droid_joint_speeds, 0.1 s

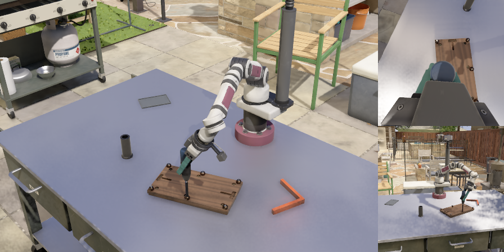R joints -25 55 55 -58 93 81, 517 108 160, 12 -48 -87, -97 -24 0, 34. Camera 1370 1070 1114, -58 -63 -52, -72 69 -3

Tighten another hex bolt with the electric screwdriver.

[-0.01, 0.00, -0.04, -0.01, 0.05, -0.03, 1.00]
